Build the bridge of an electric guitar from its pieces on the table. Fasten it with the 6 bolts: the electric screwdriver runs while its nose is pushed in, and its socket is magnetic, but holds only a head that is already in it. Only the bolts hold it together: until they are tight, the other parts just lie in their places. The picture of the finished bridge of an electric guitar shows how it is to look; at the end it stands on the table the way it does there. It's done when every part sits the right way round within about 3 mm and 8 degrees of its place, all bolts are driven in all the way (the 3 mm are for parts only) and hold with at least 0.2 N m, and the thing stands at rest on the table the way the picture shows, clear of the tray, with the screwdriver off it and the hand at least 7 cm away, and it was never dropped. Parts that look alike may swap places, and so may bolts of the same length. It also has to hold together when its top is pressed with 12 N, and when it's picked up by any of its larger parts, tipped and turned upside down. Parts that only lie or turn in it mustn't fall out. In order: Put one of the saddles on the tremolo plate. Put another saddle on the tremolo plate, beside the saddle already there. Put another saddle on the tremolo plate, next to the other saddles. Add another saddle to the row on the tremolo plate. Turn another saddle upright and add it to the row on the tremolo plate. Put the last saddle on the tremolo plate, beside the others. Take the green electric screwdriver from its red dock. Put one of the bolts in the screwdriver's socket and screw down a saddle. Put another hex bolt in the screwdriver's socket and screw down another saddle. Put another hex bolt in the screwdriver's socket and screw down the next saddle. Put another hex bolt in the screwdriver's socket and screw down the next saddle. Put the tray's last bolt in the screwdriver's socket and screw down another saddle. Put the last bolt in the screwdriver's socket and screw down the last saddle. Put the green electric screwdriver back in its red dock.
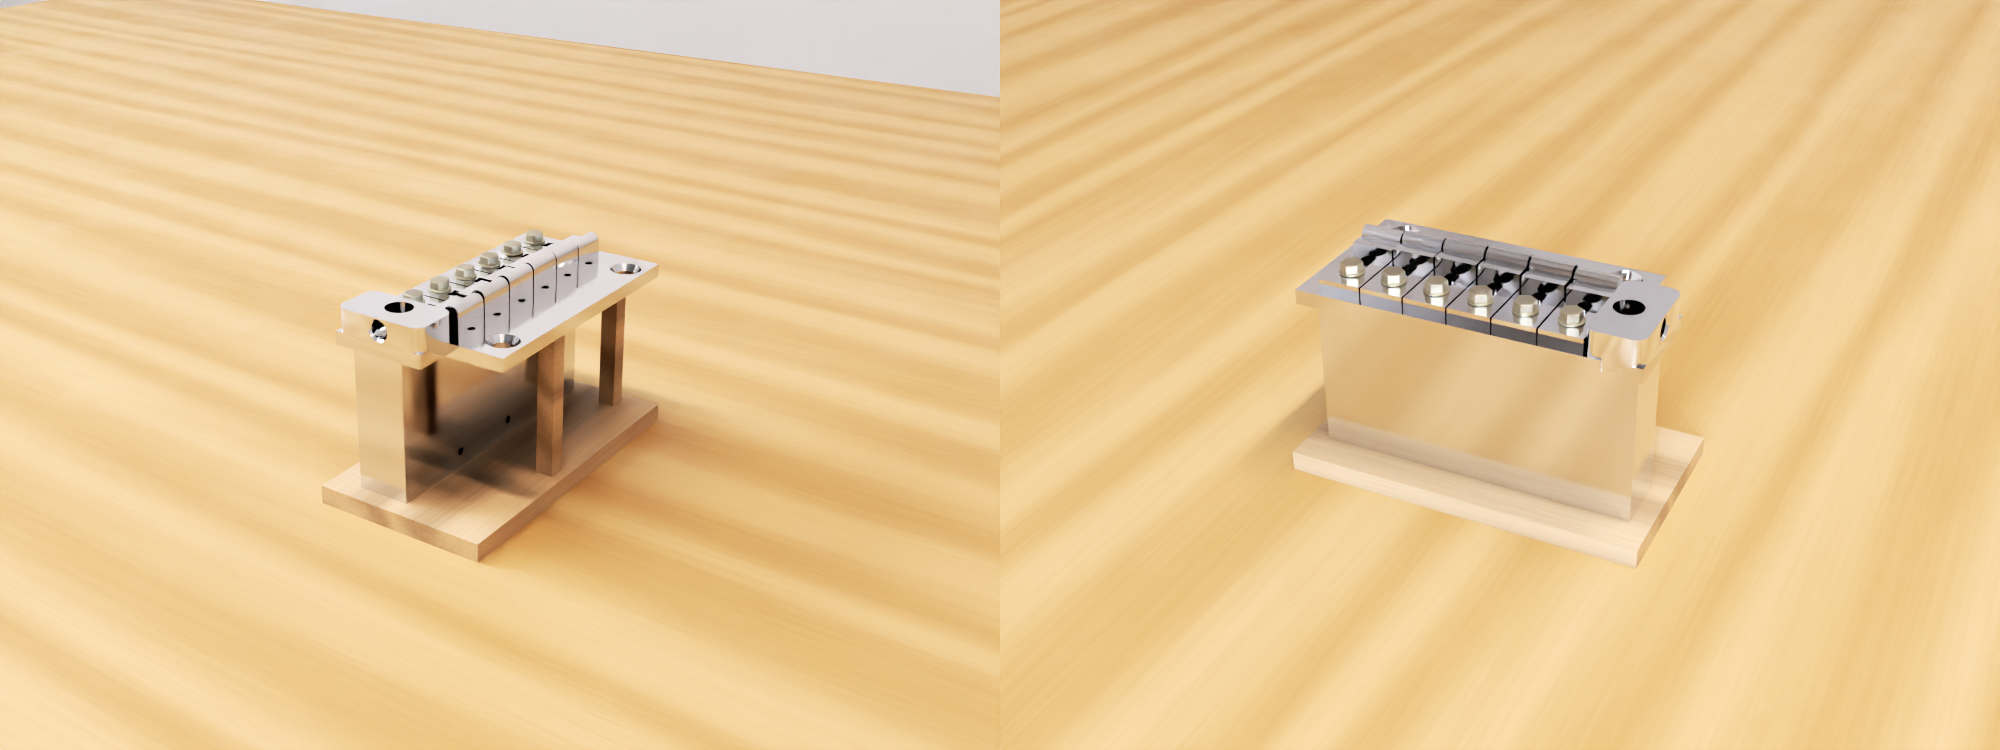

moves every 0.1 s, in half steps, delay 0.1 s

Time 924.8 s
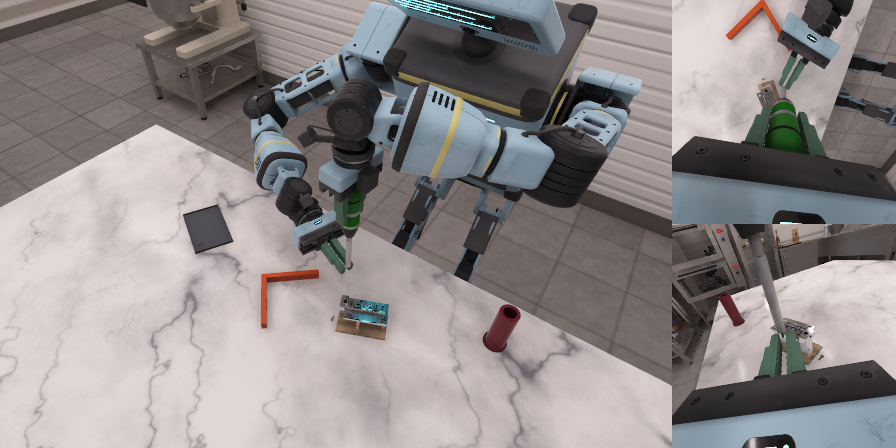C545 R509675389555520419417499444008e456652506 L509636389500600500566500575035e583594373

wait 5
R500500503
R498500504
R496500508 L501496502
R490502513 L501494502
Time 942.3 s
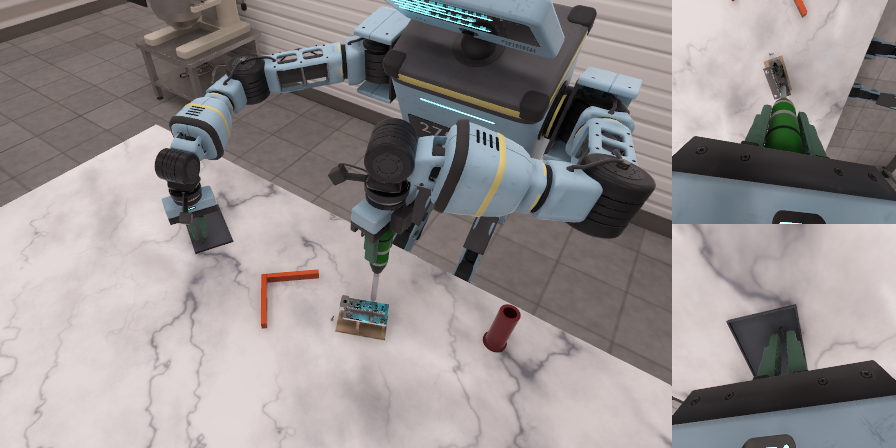C545 R419696431500600500410500457010e448626501 L521643373500600500566500575035e597600363

hold
hold
hold
hold
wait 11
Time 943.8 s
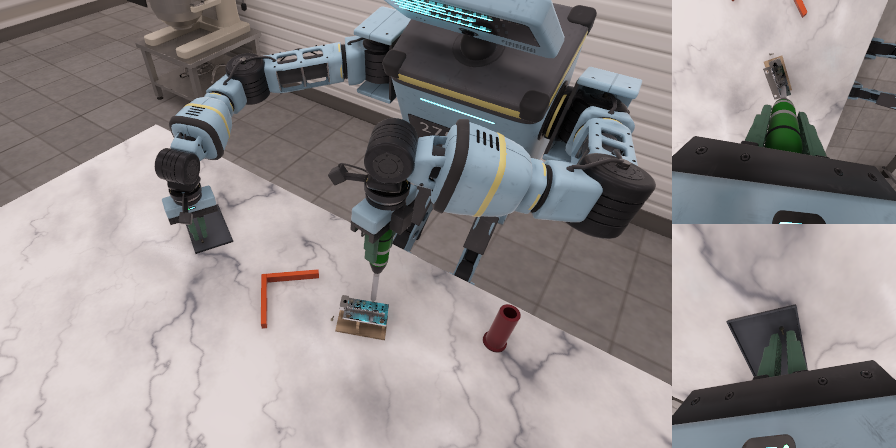C545 R419696431500600500410500457010e448626501 L521643373500600500566500575035e597600363

hold
R500500500498500501504
R500502500
R500504503
R500504503500502500497
R501504502
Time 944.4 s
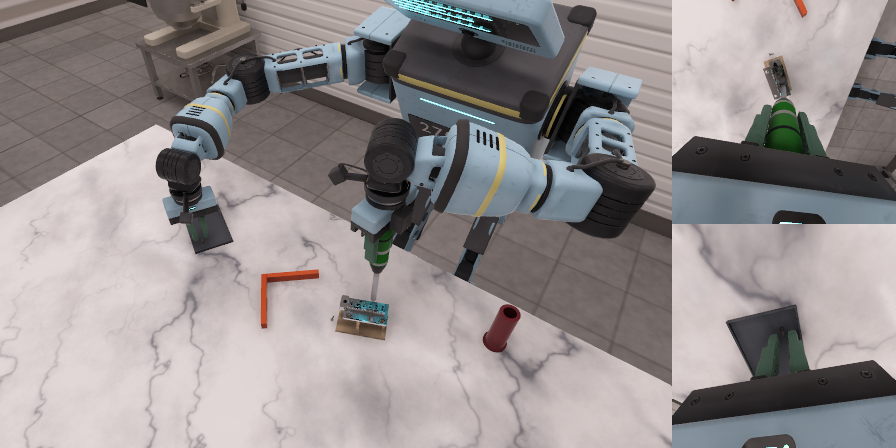C545 R419696431500600499410499457014e448626501 L521643373500600500566500575035e597600363

hold
hold
hold
hold
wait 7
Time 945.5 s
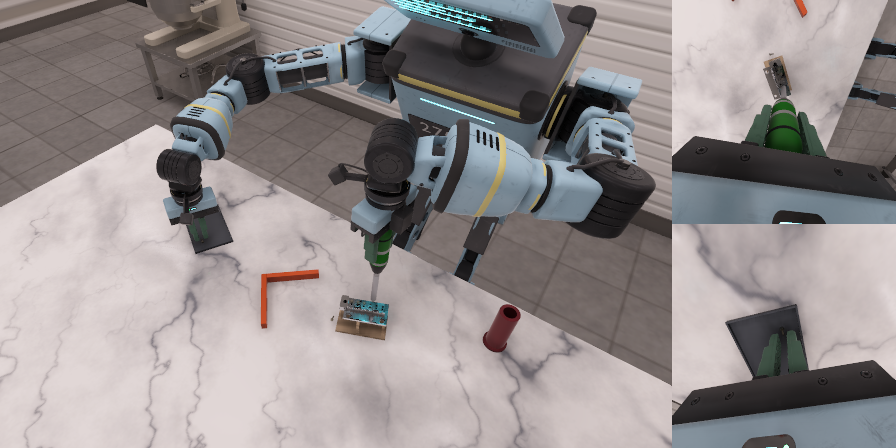C545 R419696432500600499409499458011e448626501 L521643373500600500566500575035e597600363

hold
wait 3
R498502501
R498504501502500499500
R500506500
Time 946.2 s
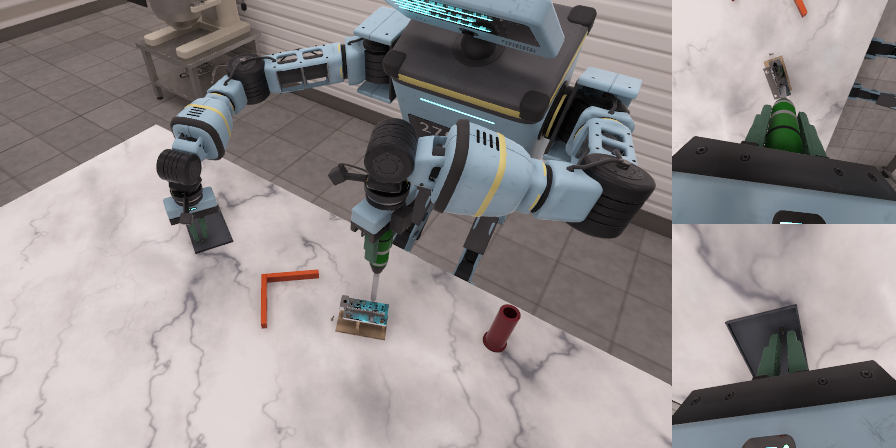C545 R419697432500600499409499458011e448626501 L521643373500600500566500575035e597600363

R500508500
R500508500
hold
R500502500
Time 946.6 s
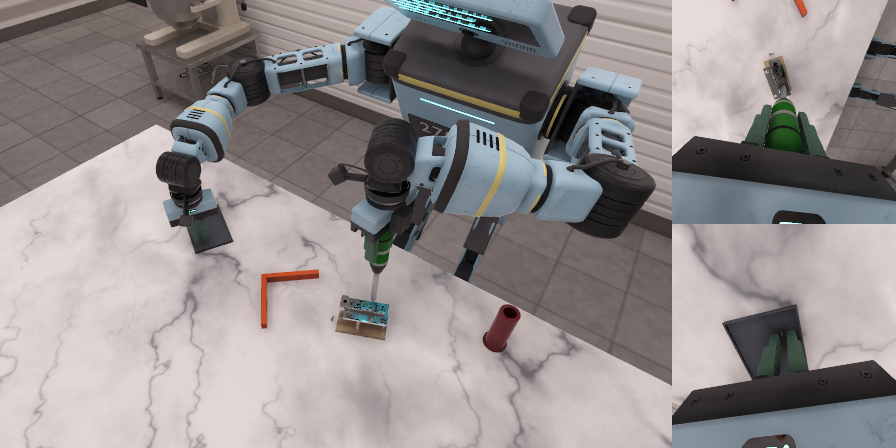C545 R418698432500600500409500458011e449627501 L521643373500600500566500575035e597600363

hold
R500504503
hold
R500500500
hold
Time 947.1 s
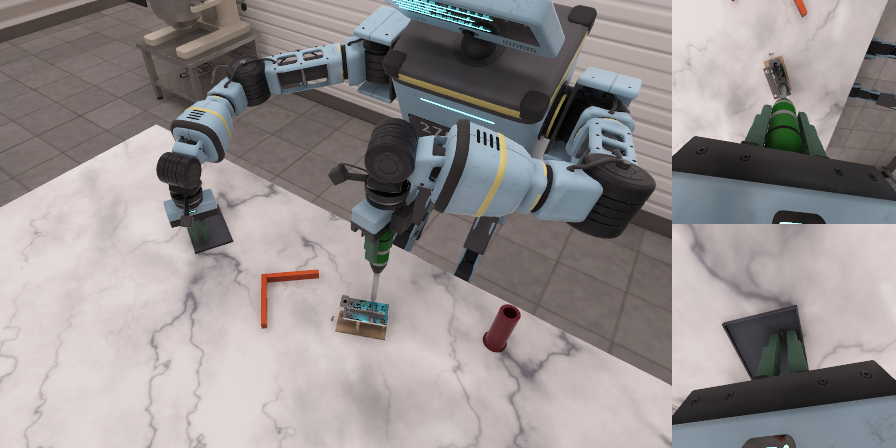C545 R418698432500600500409500458011e449627501 L522643373500600500566500575035e597600363

hold
R501500502
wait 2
R498500501500500500489
hold
